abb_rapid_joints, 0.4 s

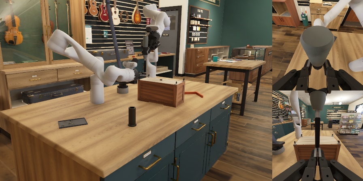R joints -66 70 -60 105 -23 66 123, 416 -255 239, -9 99 -11, 100 9 0, 2. L joints 64 22 28 87 -61 48 -106, 413 -223 384, 10 -76 -64, -99 -13 1, 30. Camera 1226 -1304 464, -62 75 -24, 77 64 1
T_ROB_R: MoveAbsJ [-66.4,69.6,-60.2,105.4,-22.8,66.4,123.2], vmax, fine, tool0;
T_ROB_R: g_MoveTo 1.7;
T_ROB_L: MoveAbsJ [63.9,22.4,28.5,86.8,-61.4,47.9,-105.7], vmax, fine, tool0;
T_ROB_L: g_MoveTo 30.0;

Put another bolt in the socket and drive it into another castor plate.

T_ROB_R: g_MoveTo 0.0;
T_ROB_L: MoveAbsJ [64.2,21.6,29.0,85.4,-59.7,49.2,-108.0], vmax, fine, tool0;
T_ROB_L: g_MoveTo 0.0;
